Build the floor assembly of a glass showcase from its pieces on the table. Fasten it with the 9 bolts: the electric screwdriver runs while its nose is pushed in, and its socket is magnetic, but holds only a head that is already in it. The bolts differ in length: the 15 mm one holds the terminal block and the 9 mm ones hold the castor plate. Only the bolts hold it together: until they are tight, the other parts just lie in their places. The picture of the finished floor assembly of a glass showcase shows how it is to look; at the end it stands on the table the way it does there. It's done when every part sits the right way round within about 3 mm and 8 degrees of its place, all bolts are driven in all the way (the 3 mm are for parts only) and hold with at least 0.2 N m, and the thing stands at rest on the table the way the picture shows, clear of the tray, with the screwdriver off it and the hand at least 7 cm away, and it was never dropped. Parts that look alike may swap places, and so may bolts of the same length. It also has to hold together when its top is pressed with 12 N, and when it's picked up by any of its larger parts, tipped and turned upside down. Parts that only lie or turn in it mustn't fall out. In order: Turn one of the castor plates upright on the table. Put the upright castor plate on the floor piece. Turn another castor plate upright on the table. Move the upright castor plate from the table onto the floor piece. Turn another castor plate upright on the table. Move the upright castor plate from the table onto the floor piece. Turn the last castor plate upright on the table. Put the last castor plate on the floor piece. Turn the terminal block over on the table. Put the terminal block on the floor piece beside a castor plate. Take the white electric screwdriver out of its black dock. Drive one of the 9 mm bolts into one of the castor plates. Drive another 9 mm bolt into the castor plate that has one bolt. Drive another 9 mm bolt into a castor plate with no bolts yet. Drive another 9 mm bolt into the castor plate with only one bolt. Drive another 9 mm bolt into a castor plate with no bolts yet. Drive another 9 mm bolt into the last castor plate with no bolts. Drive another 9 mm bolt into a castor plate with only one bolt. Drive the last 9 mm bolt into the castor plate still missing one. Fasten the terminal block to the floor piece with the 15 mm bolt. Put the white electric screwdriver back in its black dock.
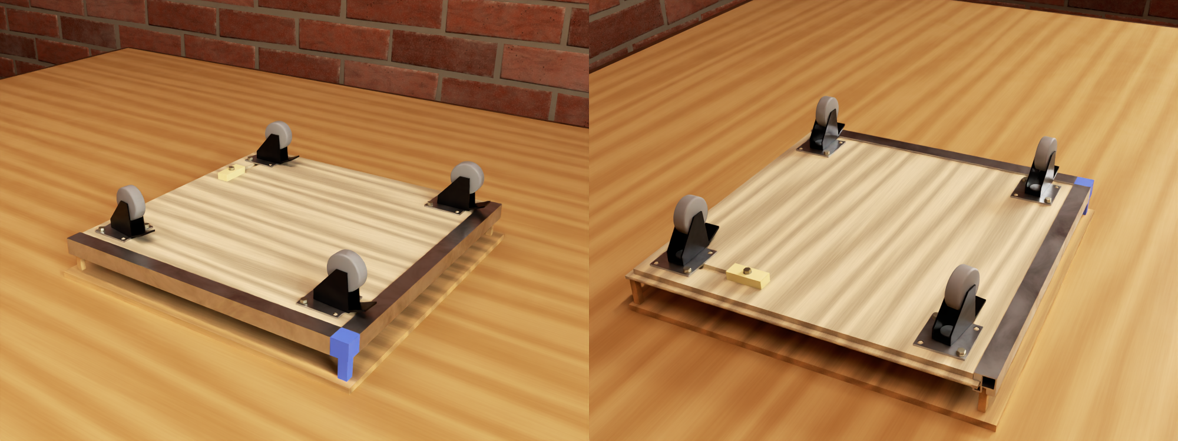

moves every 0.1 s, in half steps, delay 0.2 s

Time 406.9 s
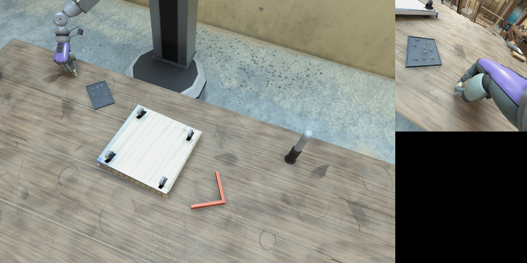C558 R368769500520598494473500404000t516541621i516564622m506533575r492528565l483531557e380712547

R514496495509500535500m500500496
R514498497509500533500m500500497
R514500497509500533500
R514502497511500533500
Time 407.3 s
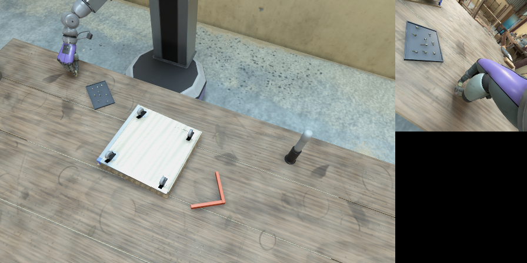C558 R370769500497600501473500404000t516541622i516564622m507533571r492529564l483531557e393710545

R514504497509500533500
R514504497509500533500
R516506497508498529500
R516510497504498522500
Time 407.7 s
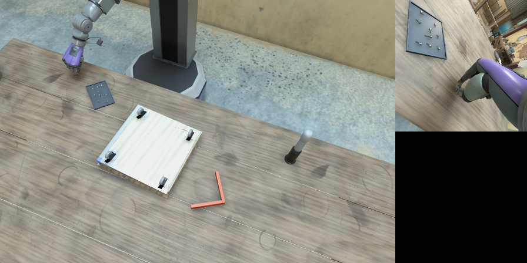C558 R372770499473596509472501404000t516541622i516564622m507533570r492529564l483531557e405711542

R514514497503500514500
R510510499
R506508499
R506506501t501509497i501492499
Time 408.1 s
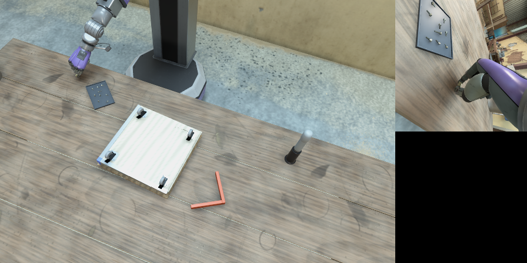C558 R375772499460591512473500404000t516542622i516563622m507533570r492529564l483531557e411715540

R504504500
hold
Rt501509497
hold
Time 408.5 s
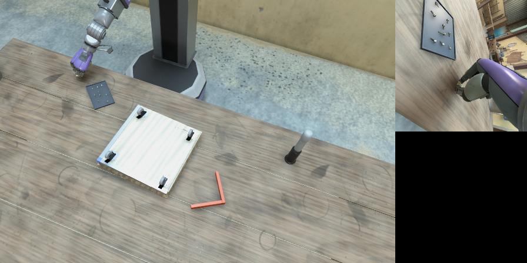C558 R376773498460591512473500404000t516543622i516562622m507533570r492529564l483531557e412715540

hold
Rt501507497i500496499
Rt500502499i500499500r500500499
Rt500500499i500501500r500501500
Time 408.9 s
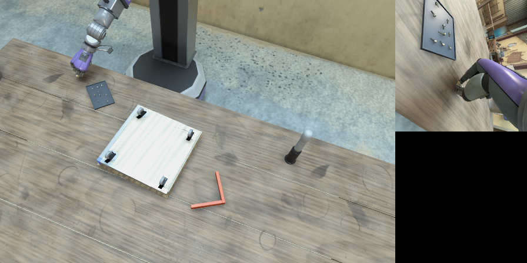C558 R376773498460591512473500404000t516542622i516562622m507533570r492529564l483531557e412715540

Rt500499500r499500500
Ri500501500r500500499
Rt500499500i500501500r500500499
Rt500497500i499504501
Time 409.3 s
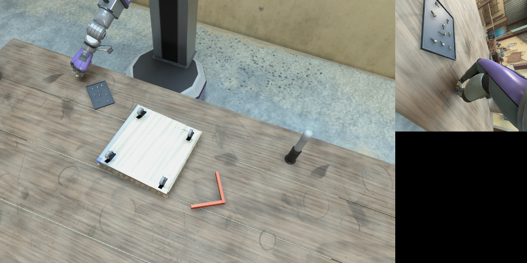C558 R376773498460591512473500404000t515540622i516563622m507533570r492529565l483531557e412715540

Rt500490500i499507501m500500505r500500503l500500505
Rt500487500i500508500m500501506r499501506
Ri500505500m499502511l500501509
Ri500501500m500501505l500501506
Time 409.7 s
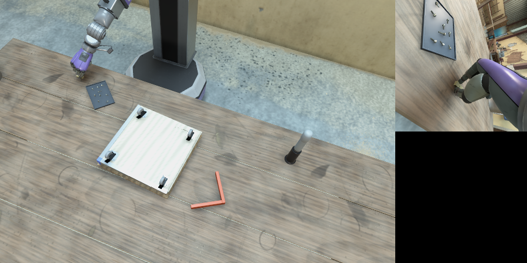C558 R376773498460591512473500404001t515534622i515569623m507533573r493529567l483531559e412715540

Ri500498500m500500507r500501503l500501505
Rm500501506r500501503l500501504
Rr500501503l500501502
Rm499502503r499501503l500501502
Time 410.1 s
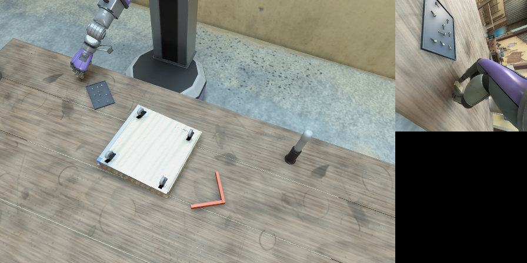C558 R376773498460591512473500404010t515527622i515570623m507534582r492530573l482532566e412715540

Rl500501502
Rm500501501r500500502
hold
R500496500r500500501l500500501
R502494500l500500502
R504488500
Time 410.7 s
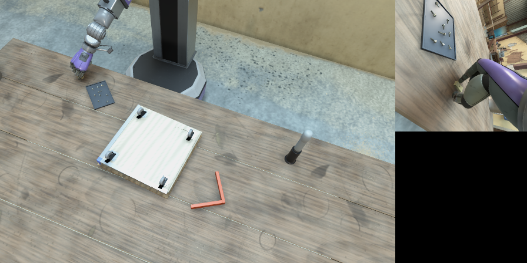C558 R376773498460591512473500404011t515526622i515570623m506536586r491531578l482533569e412715540

R506478501
R506466501
R504456500
R498454504
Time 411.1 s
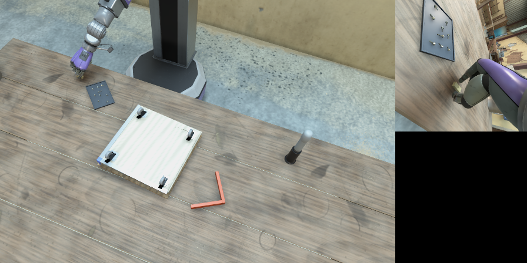C558 R377770498460591512473500404011t515526622i515570623m506536586r491532578l482533570e413711540

R487452511
R481458512
R481466510
R487478507
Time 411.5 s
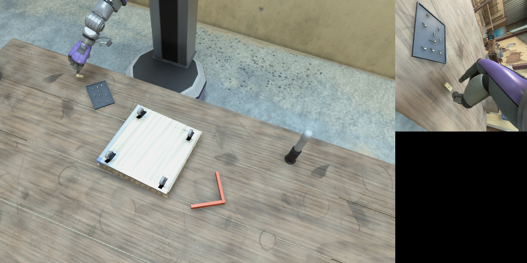C558 R376760499460591512473500404011t515526622i515570623m506536586r491532578l482533570e412703542

R494490503
hold
hold
hold
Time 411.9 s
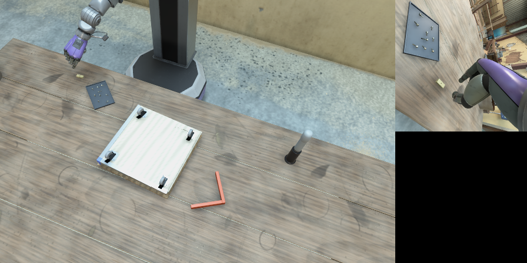C558 R374756500460591512473500404011t515526622i515570623m506536586r491532578l482533570e411701543

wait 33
Rt500498500i500502500
Rt499490502i499511500
Rt499478502i499523498
Rt500470500i500529496
Rt501476499i501523496
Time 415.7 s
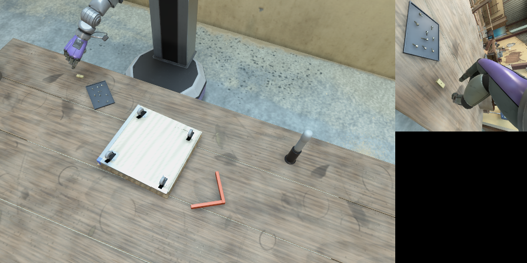C558 R374757500460591512473500404027t514517624i515581623m506536587r491532578l482533570e411701543

Rt501484498
hold
hold
hold
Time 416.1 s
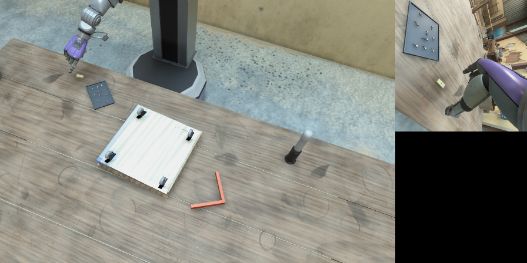C558 R374757500460591512473500404063t515491623i516603619m506536586r491532578l482533570e411701543

hold
R496500502500500496500t500504500i500497501
R492504501499500492500t500507500i500494502
R488510501499500484500t500510500i500491503
R482516502498502476500t499510499i499490502
